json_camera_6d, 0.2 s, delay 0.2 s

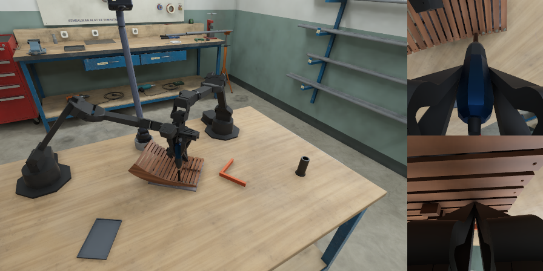R -81 116 1108, 54 76 37, 17 -53 83, 0. L -100 67 909, -12 92 38, 91 25 -33, 27. Camera 751, 4 -84 -54
{"right": {"position": [-0.081, 0.116, 1.108], "rotation": [-0.825, 0.381, 0.417, 0.174, -0.531, 0.829], "gripper": 0.000}, "left": {"position": [-0.100, 0.067, 0.909], "rotation": [0.395, -0.310, 0.865, 0.911, 0.253, -0.326], "gripper": 0.027}}

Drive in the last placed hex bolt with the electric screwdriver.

{"right": {"position": [-0.081, 0.116, 1.108], "rotation": [-0.826, 0.380, 0.418, 0.175, -0.531, 0.829], "gripper": 0.000}, "left": {"position": [-0.100, 0.071, 0.910], "rotation": [0.395, -0.313, 0.864, 0.912, 0.251, -0.326], "gripper": 0.022}}
